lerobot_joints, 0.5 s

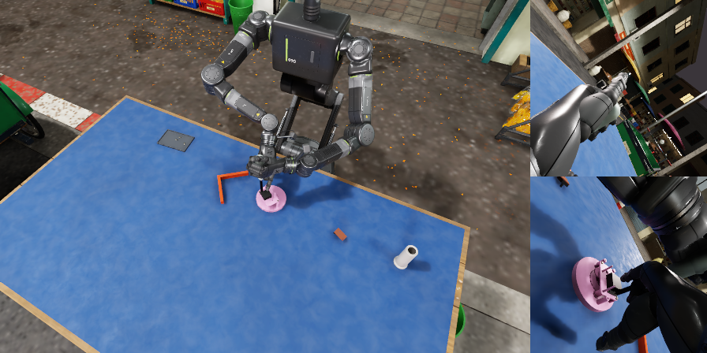R joints 79 13 -100 92 16 -61 65, 560 64 57, 41 -10 -91, 77 56 29, 68, tips 15 -10 123, 15 102 125, 6 44 74, -10 40 66, -22 39 59. L joints 42 22 -36 78 137 -27 -1, 601 16 232, -5 -98 21, -100 4 -9, 0, tips 66 -95 79, 22 -48 88, 5 -45 84, -11 -39 78, -29 -45 74. Torso joints 251. Base. Camera 1198 391 1065, -52 -27 -81, -45 89 -1
{"right_j1.pos": 79.3, "right_j2.pos": 13.0, "right_j3.pos": -99.9, "right_j4.pos": 91.6, "right_j5.pos": 16.0, "right_j6.pos": -61.1, "right_j7.pos": 64.6, "right_grip.pos": 71, "right_thumb_x.pos": 14.9, "right_thumb_y.pos": -10.4, "right_thumb_z.pos": 123.2, "right_index_x.pos": 15.2, "right_index_y.pos": 102.1, "right_index_z.pos": 124.9, "right_middle_x.pos": 6.1, "right_middle_y.pos": 44.0, "right_middle_z.pos": 74.5, "right_ring_x.pos": -10.2, "right_ring_y.pos": 40.2, "right_ring_z.pos": 66.3, "right_little_x.pos": -21.6, "right_little_y.pos": 39.3, "right_little_z.pos": 59.1, "left_j1.pos": 42.4, "left_j2.pos": 22.0, "left_j3.pos": -36.3, "left_j4.pos": 78.1, "left_j5.pos": 137.2, "left_j6.pos": -27.2, "left_j7.pos": -1.2, "left_grip.pos": 0, "left_thumb_x.pos": 66.0, "left_thumb_y.pos": -95.2, "left_thumb_z.pos": 78.8, "left_index_x.pos": 21.6, "left_index_y.pos": -48.5, "left_index_z.pos": 88.2, "left_middle_x.pos": 5.0, "left_middle_y.pos": -44.8, "left_middle_z.pos": 83.9, "left_ring_x.pos": -11.0, "left_ring_y.pos": -39.3, "left_ring_z.pos": 77.8, "left_little_x.pos": -28.9, "left_little_y.pos": -45.5, "left_little_z.pos": 73.9, "t1.pos": 251.1, "forward.pos": 0.0, "left.pos": 0.0, "turn_left.pos": 0.0}

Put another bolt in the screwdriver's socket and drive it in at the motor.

{"right_j1.pos": 79.2, "right_j2.pos": 12.9, "right_j3.pos": -99.9, "right_j4.pos": 91.2, "right_j5.pos": 16.2, "right_j6.pos": -60.8, "right_j7.pos": 64.5, "right_grip.pos": 71, "right_thumb_x.pos": 15.0, "right_thumb_y.pos": -10.5, "right_thumb_z.pos": 123.1, "right_index_x.pos": 15.3, "right_index_y.pos": 103.7, "right_index_z.pos": 124.0, "right_middle_x.pos": 6.1, "right_middle_y.pos": 44.0, "right_middle_z.pos": 74.6, "right_ring_x.pos": -10.2, "right_ring_y.pos": 40.2, "right_ring_z.pos": 66.4, "right_little_x.pos": -21.5, "right_little_y.pos": 39.3, "right_little_z.pos": 59.2, "left_j1.pos": 41.3, "left_j2.pos": 20.5, "left_j3.pos": -35.0, "left_j4.pos": 75.6, "left_j5.pos": 137.1, "left_j6.pos": -29.3, "left_j7.pos": -3.6, "left_grip.pos": 0, "left_thumb_x.pos": 64.9, "left_thumb_y.pos": -94.9, "left_thumb_z.pos": 80.6, "left_index_x.pos": 21.6, "left_index_y.pos": -46.9, "left_index_z.pos": 82.5, "left_middle_x.pos": 5.1, "left_middle_y.pos": -45.2, "left_middle_z.pos": 78.7, "left_ring_x.pos": -11.1, "left_ring_y.pos": -40.4, "left_ring_z.pos": 73.7, "left_little_x.pos": -28.9, "left_little_y.pos": -45.7, "left_little_z.pos": 73.2, "t1.pos": 250.8, "forward.pos": 0.1, "left.pos": -0.2, "turn_left.pos": 0.0}
